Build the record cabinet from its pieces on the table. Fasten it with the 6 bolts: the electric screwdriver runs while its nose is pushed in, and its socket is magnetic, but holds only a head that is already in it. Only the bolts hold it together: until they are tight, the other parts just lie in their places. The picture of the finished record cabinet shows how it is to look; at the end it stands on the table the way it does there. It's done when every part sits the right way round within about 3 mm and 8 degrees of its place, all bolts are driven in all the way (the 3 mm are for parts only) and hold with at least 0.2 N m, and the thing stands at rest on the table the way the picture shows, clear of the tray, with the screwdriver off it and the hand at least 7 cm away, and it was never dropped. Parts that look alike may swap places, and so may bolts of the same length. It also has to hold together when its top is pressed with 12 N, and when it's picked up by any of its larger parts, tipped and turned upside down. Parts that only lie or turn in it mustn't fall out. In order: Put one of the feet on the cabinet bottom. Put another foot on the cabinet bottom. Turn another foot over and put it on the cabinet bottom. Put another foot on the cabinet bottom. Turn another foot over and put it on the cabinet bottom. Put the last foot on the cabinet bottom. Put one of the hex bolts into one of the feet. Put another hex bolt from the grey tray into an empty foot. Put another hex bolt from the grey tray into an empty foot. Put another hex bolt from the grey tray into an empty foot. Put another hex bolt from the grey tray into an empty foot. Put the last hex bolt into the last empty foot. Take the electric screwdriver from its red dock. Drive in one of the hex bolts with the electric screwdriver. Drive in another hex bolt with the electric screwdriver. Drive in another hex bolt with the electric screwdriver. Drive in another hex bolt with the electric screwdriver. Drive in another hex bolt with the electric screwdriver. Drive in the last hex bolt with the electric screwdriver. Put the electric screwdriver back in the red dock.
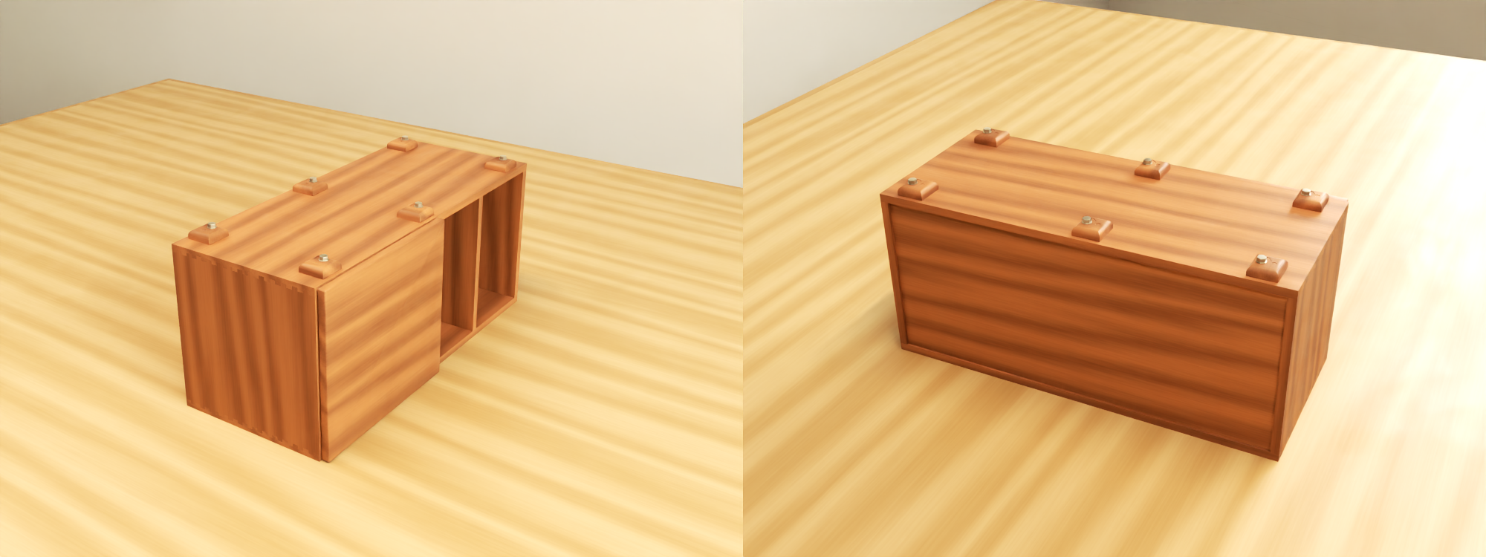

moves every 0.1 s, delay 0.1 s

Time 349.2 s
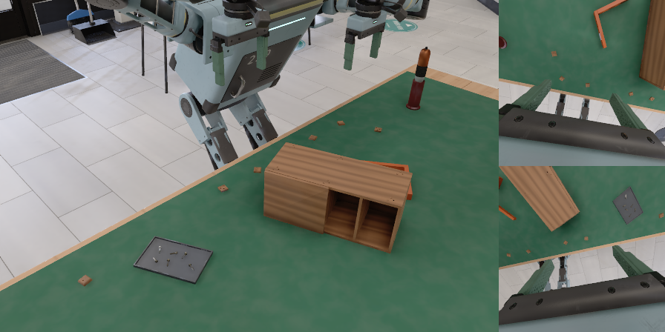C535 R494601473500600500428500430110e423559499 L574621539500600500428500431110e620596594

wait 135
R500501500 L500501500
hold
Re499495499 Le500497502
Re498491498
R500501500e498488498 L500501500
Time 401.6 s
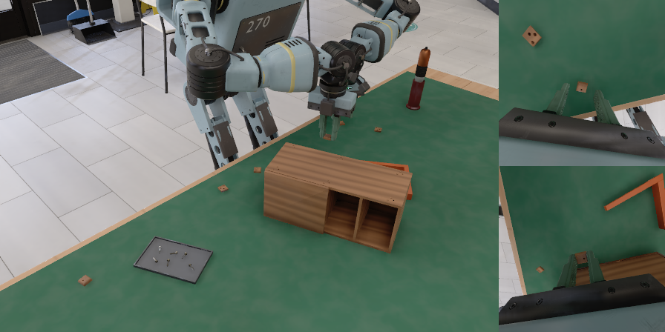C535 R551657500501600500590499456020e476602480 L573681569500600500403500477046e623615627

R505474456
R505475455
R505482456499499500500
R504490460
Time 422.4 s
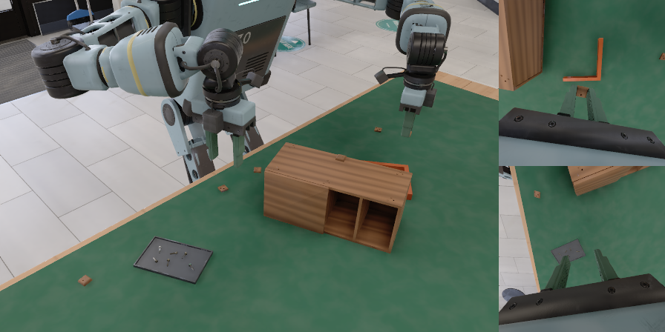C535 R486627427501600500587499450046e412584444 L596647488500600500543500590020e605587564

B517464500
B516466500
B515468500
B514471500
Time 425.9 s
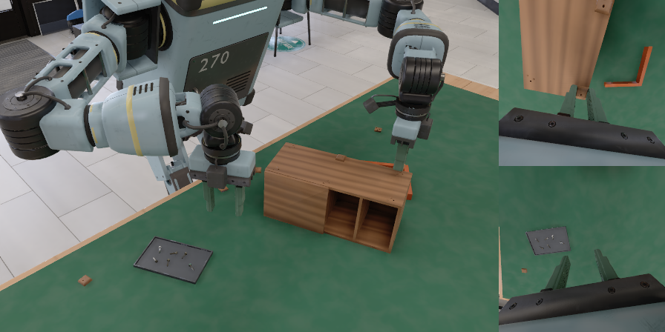C535 R488646414500600500598500479046e410592408 L583647454500600500544500590020e592587531

R507525546500482499500
R503524547500482500500
R500523548500482500500
R497522549500482500500
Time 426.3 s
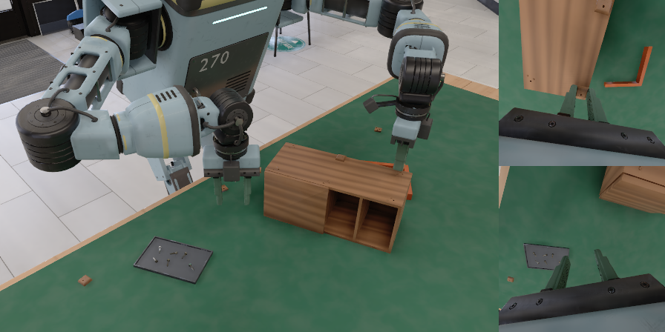C535 R490657435500600500600500506046e417598407 L583647454500600500544500590020e592587531

R495520548500483500500
R493520548500483500500
R492520548501483500500
R490520548501484500500
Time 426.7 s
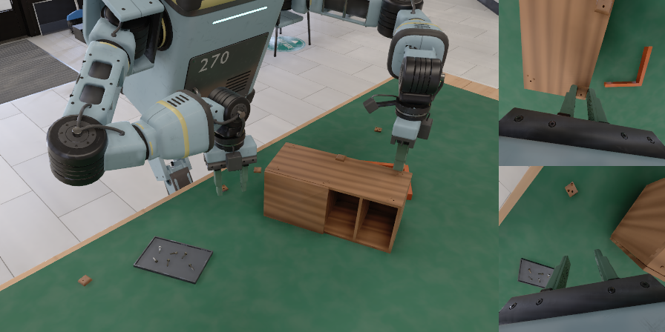C535 R488666456501600499595500532046e425607408 L583647454500600500544500590020e592587531

R489522547500485500500e526524509
R489525542500486500500
R491525535500488500500
R494521522500492500500
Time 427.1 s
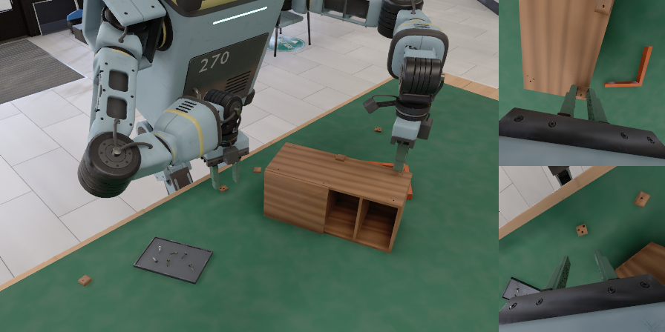C535 R483676475500600500586500552046e436617412 L583648454500600500544500590020e592587530

R497516510500495500500
R499509503
hold
hold
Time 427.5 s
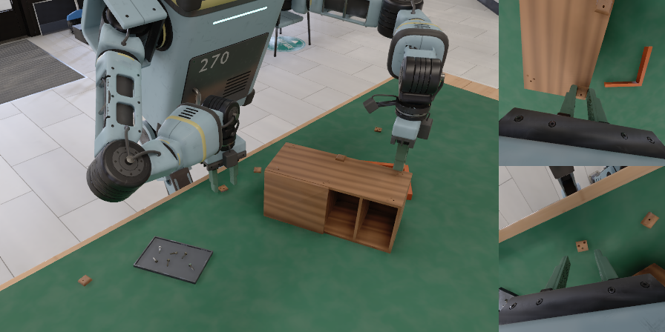C535 R482682479501600500582500557046e438623416 L583647454500600500544500590020e592587531

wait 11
L500501500
L501504500
L502507500
L503508499
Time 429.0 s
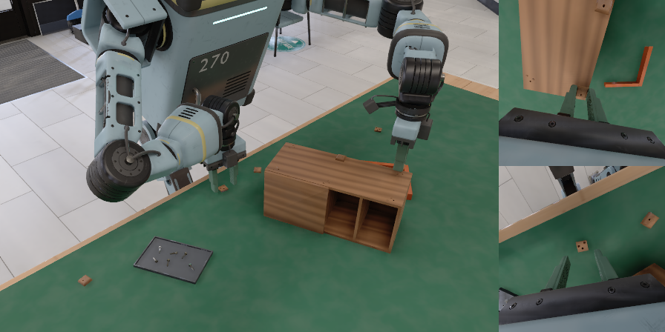C535 R482682479501600500582500557046e438623416 L583648454500600500544500590020e592587531

L503507499
L501505499
L500504500
L500503500
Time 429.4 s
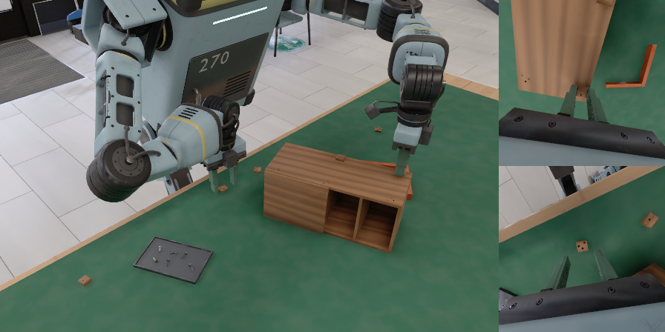C535 R482682479500600500582500557046e438623416 L584651454500600500544500590020e592589530

L500503500
L499504500
L499504500
L499503500
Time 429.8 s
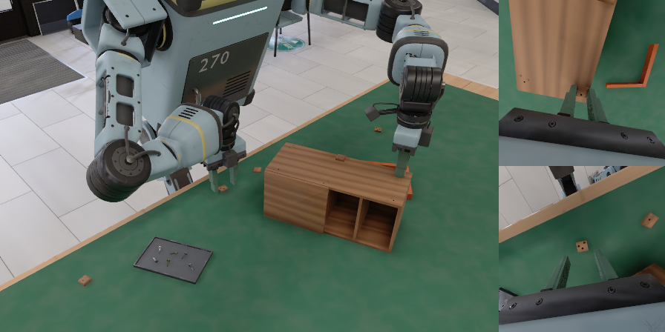C535 R482682479501600500582500557046e438623416 L584652454501600500544500590020e592589530

hold
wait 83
R500501500500500500485
R501504500500501500500
R501507501
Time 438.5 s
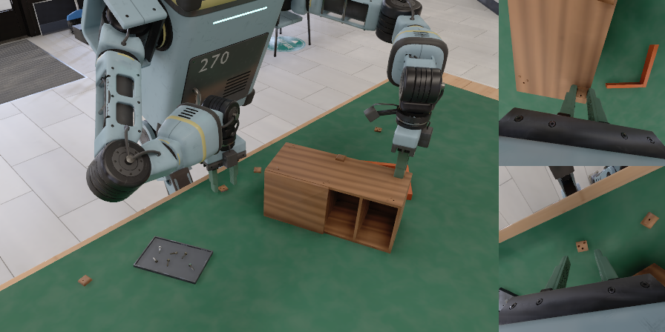C535 R482682479501600500582500557043e438623416 L584652454501600500544500590020e592590530

R502508501501501500500
R502508501
R501507500500501500500
R500506500
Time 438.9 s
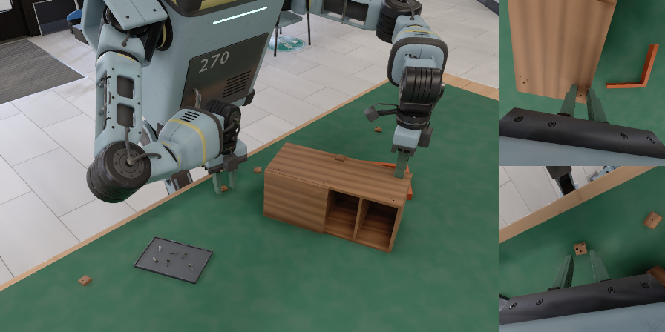C535 R483685480500600501583499556031e438624416 L584652454501600500544500590020e592590530

R500505500
R500504500
hold
R500501499500500500479
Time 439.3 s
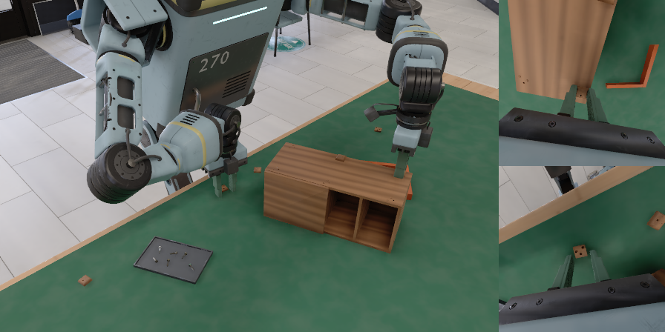C535 R483687480500600500583500555031e438625417 L584652454501600500544500590020e592590530

hold
hold
hold
hold
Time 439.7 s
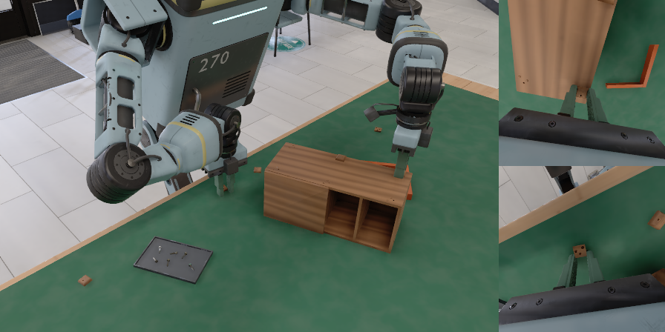C535 R482687479500600500583500555020e438625417 L584652454501600500544500590020e592590530

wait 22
L500502500500500500514
L500502500500500500509
hold
hold
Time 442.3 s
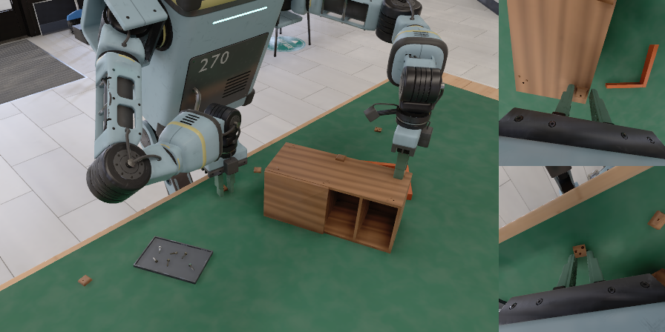C535 R482687479500600500583500555020e438625417 L584652454501600500544500590029e592590530

hold
L500498500
L500494499500498501500
L499487498497492503500
L497482499495486506535
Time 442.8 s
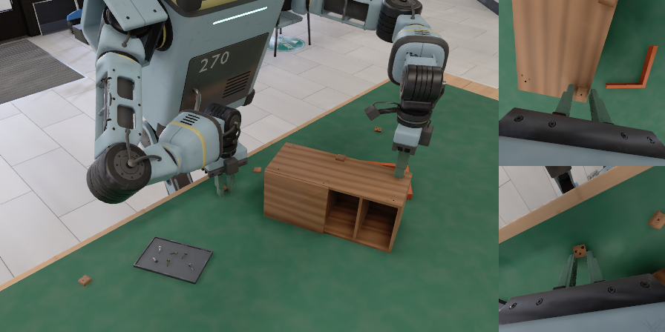C535 R482687479500600500583500555020e438625417 L584651454499600499541501591029e592589530

L495482498493478511500
L493485497492472515500e510502519
L490488498492469517500
L489488498493469518500
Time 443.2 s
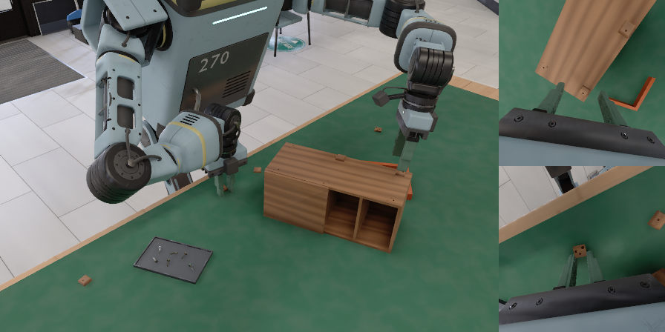C535 R482687479500600500583500555020e438625417 L581643453485598486506515599064e595589536

L488490499495470520500
L488490499497471521500
L488490499498472523500e506509520
L488490499499473524500
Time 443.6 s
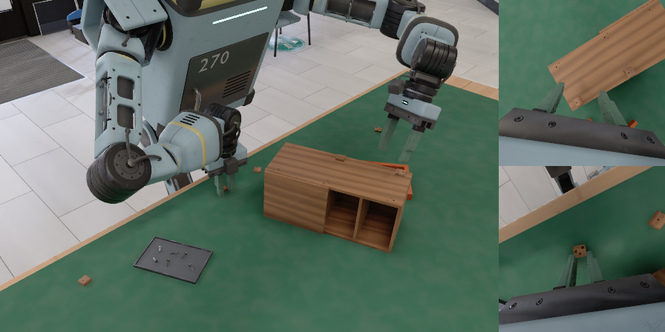C535 R482687479500600500583500555020e438625417 L576639452467589468458516589064e599594546

L489490499500474525500
L489490499502475527500
L490489500503476528500
L489489501504478529500
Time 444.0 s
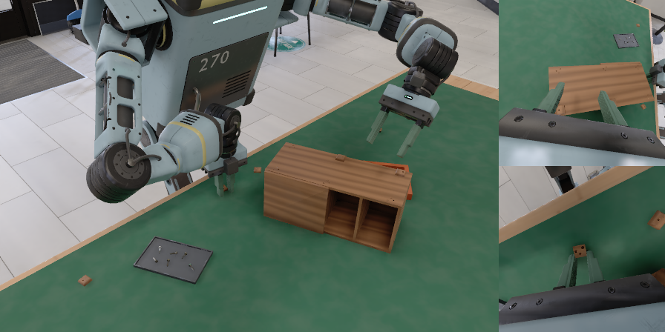C535 R482687479500600500583500555020e438625417 L571634452451573453425491566064e600599554

L490488501505480529500
L490488501506481530500e500511516
L491488501507483532500
L491487502507485532500
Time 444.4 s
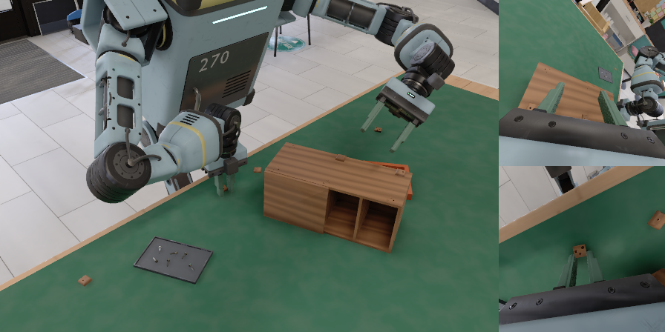C535 R482687479500600500583500555020e438625417 L567629453439553441421452539064e601604561

L491487502508487533500
L490486501509488533500
L489486500509491534500e496514507
L489487498509493534500
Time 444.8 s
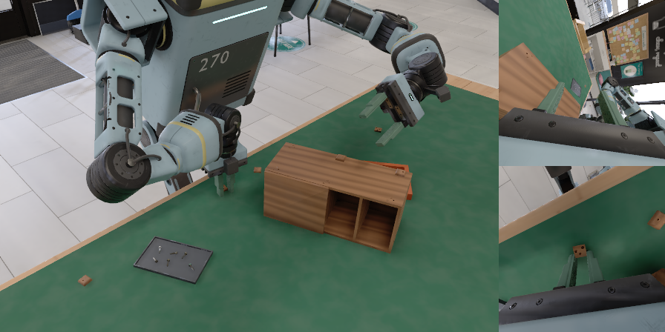C535 R482687479500600500583500555020e438625417 L562623453431528434449416517064e599611566

L489490496509495533500
L489491494508497529500e487526497
L491495495507498522500e486526496
L494498496504499513500
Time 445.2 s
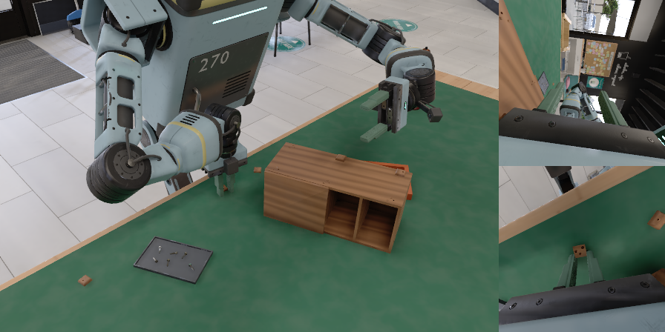C535 R482687479500600500583500555020e438625417 L558618451428504431492400502064e596619567

L497499498501500506500e494510497
hold
L500501500
hold
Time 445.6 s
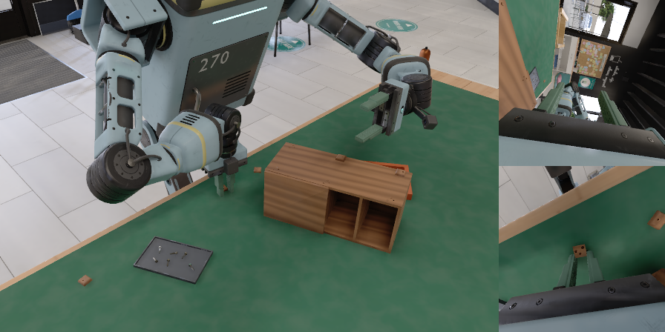C535 R482687479500600500583500555020e438625417 L557618451428500431500400500064e593624566

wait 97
R500499500
R500495500
R503484495503506498500
R507472487506515495500
R511468477510524492500
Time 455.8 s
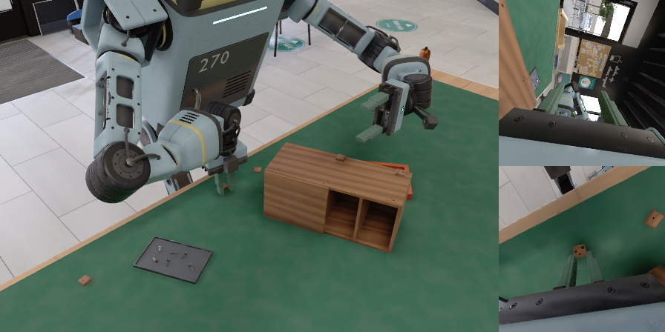C535 R483684479501600502585498552020e436624416 L557618451428500431500400500064e593624566

R516472468514529491500
R519476464517532492500
R520479465518532493500
R520481467519532495500
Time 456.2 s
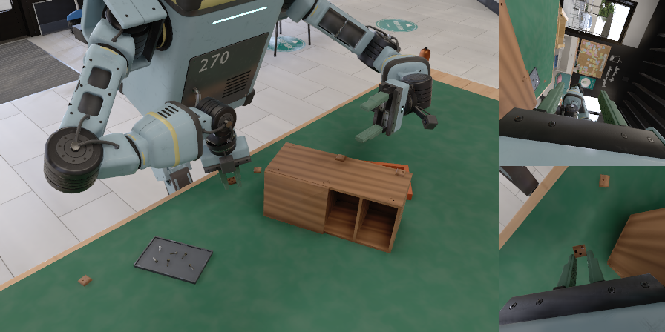C535 R489672466517597517597481512020e418613411 L557618450428500431500400500064e593624566

R521481468521531496500
R522481469522530497500
R523480470524529498500
R523480473525528500500
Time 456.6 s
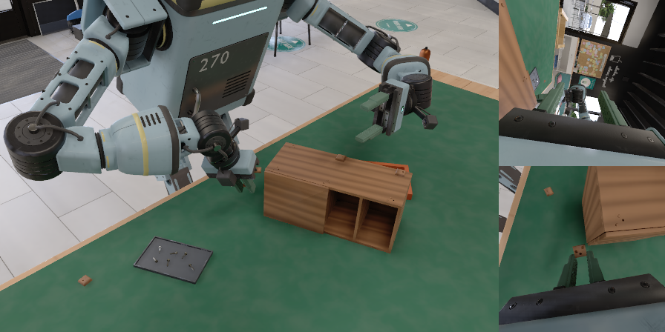C535 R498663452535588534589480460020e406606412 L557618451428500431500400500064e593624566

R525479475527527501500e499496499
R526478478528525502500
R527476480529523503500
R528474484530522505500
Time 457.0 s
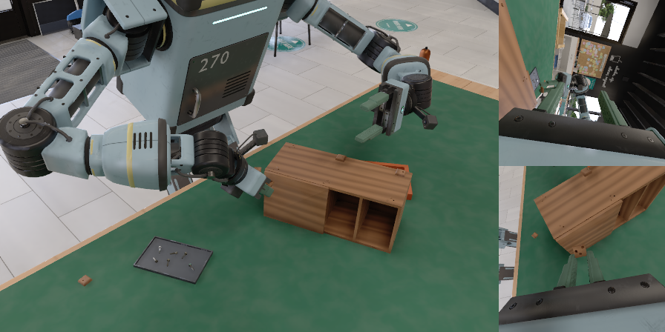C535 R509654441550572548566505425020e405605412 L557618451428500431500400500064e593624566

R530473489531520506500
R532471494532519506500
R532470498533517507500
R532469504534515508500e521507498
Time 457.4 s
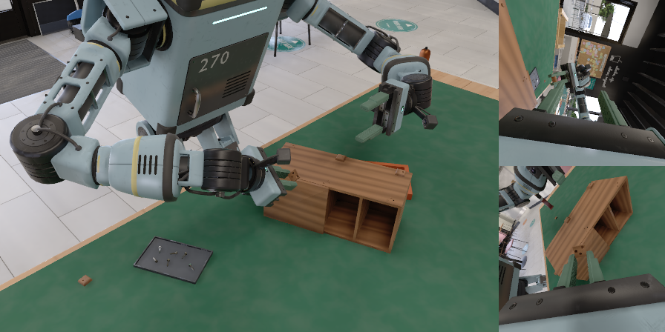C535 R522642436562551560539546420020e411608411 L557618450428500431500400500064e593624566

R533469510534513508500
R533470516534510509500
R534470521535508509500
R534473525534507509500
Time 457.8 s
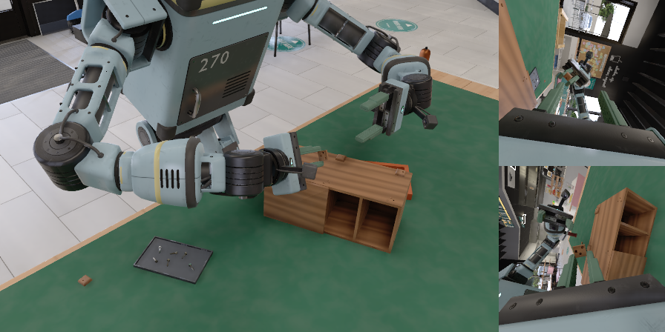C535 R536629440569527567516585449020e421612411 L557618450428500431500400500064e593624566

R533478529533505509500e528526511
R526485525526503507500
R517492517517501504500e517520511
R508496509508500502500
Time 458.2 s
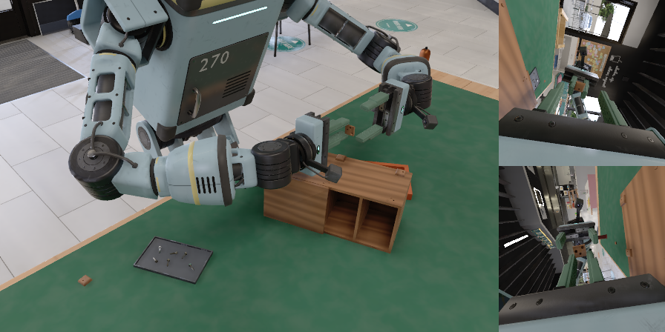C535 R550619451572504569502600492020e433621414 L557618451428500431500400500064e593624566

R503500504
hold
R500500500500500500500
hold
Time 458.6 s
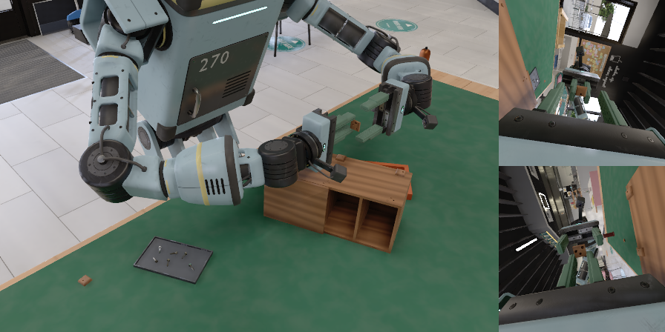C535 R552618453572500569500600500020e435623416 L557618451428500431500400500064e593624566

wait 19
L499500499500500500466
L497499495
L495499492
L496500493
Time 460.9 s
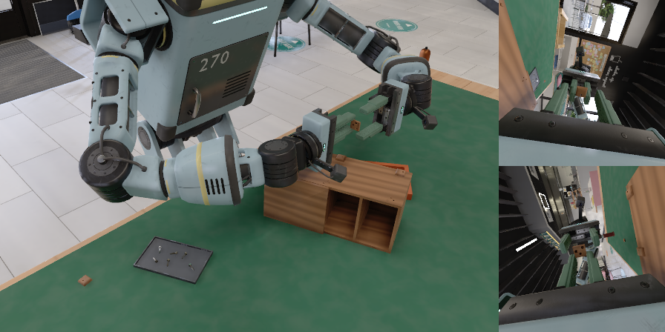C535 R552618453572500569500600500020e435623416 L556618450428500431500400500043e593624565

L497501496
R500500500
hold
L500500500500500500480
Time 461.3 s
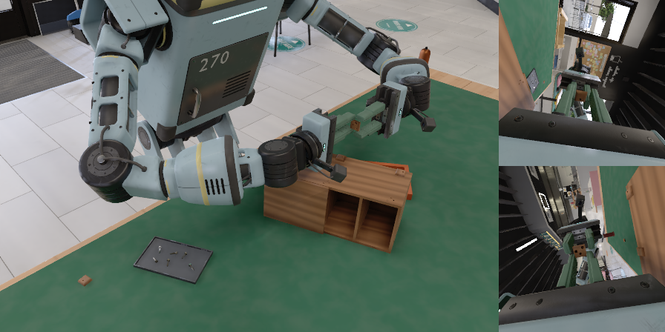C535 R552618453572500569500600500020e435623416 L555618448428500431500400500030e592625563

hold
hold
hold
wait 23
R500500500500500500514
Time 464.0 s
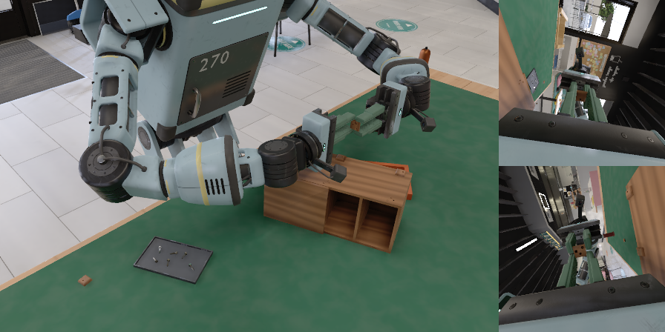C535 R552618453572500569500600500020e435623416 L555618448428500431500400500020e592625563

R500500500500500500512
hold
hold
hold
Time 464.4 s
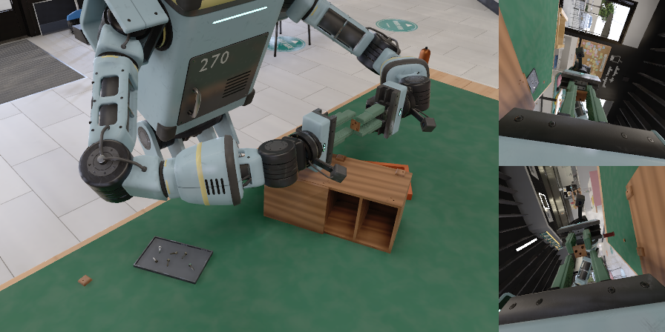C535 R552618453572500569500600500032e435623416 L555618448428500431500400500020e592625563

R498500498 L502500502
R494500494 L505500505500500499500
R486501488499500501500 L507503509497501490500
R477503482497500502514 L507507511493501478500
R466509479494500504500 L501511507491503469500
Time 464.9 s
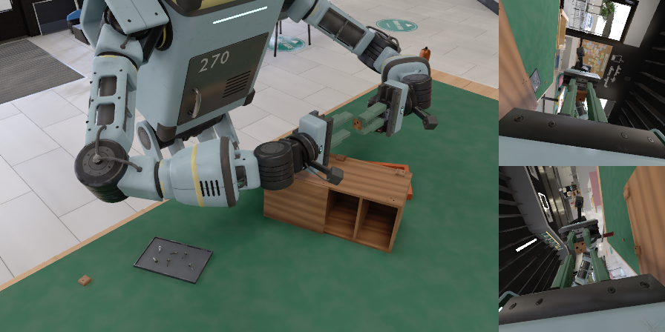C535 R549618451572501569499600499032e432623415 L557619450428503431494400502020e593624565

R457517479492500507500 L493514501490505465500
R453521481490500509500 L488514497490508464500e509480490
R451523483488499510500 L488514496490510464500
R450525485488499511500 L489513496491512464500
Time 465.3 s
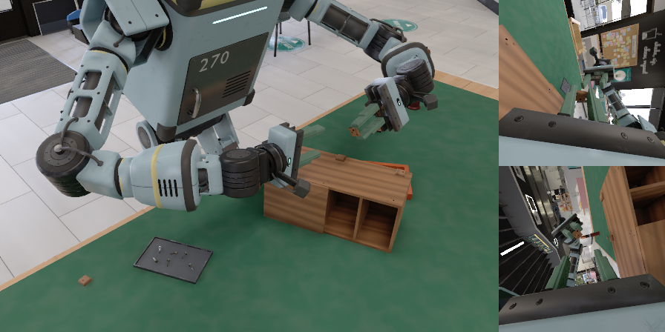C535 R532625442572516568490599488046e416616413 L555624451430528434449416518020e596617564

R450525485487499511500 L489512496491514465500
R449524485487499511500e462471505 L490511496492516466500e503479480
R449523486487499511500 L490511496493518468500
R448523486486498512500 L490511497494520468500
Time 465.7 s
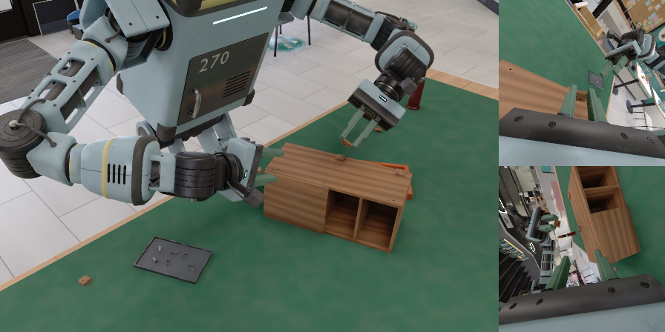C535 R510635435567539563475592470046e398605415 L550630449439554442421456542020e598609557

R448524486486498513500 L490511497495522469500
R449523486486499512500 L491509497496524470500
R448523486486498513500 L491509498498525471500e494478471
R447522485486498513500 L491509498499526473500
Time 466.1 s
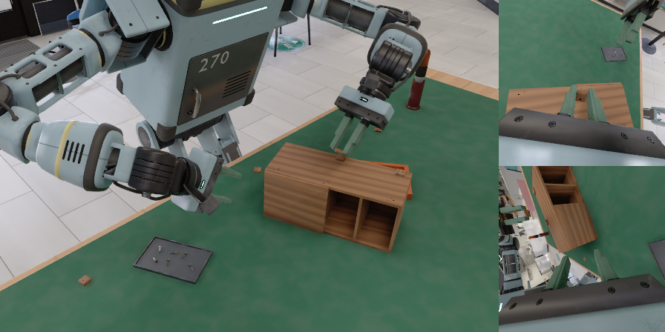C535 R488645429557563553460578451046e384593420 L546634448452575454428497570020e597601545

R447521484486498513500 L491509498500528475500
R447521483486498513500 L491509499502530476500
R448521483486498513500 L491509499503530477500
R447521484486498513500 L491510499505531478500e480481468
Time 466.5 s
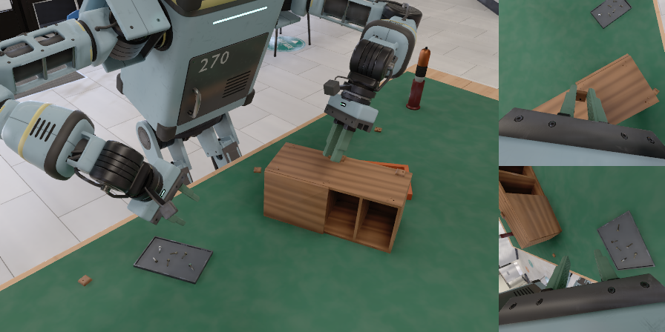C535 R465654422542582539449557436046e374582426 L542638447469591471466518592020e592594532

R447520484487498513500 L491511499506532480500
R446520483487498512500e489482514 L493513500507531482500
R446521482488498512500 L496516501509530484500
R447521482488498512500 L499512501508524488500
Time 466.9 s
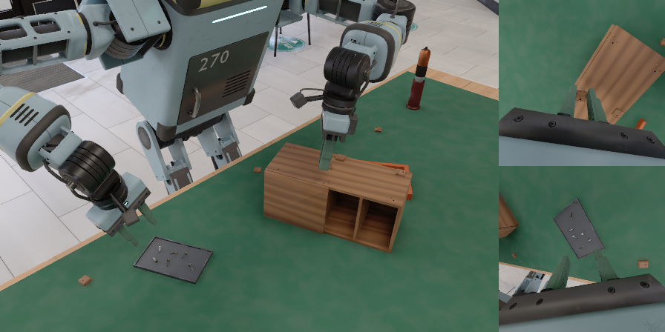C535 R442664415524594523442533425046e369573433 L538643447489599489517512598020e583587520

R447523484489499512500 L500510501506516493500
R452524485489499510500 L500505501502508496500
R457526486491498509500
R471524490493499507500 L500500500500501500500
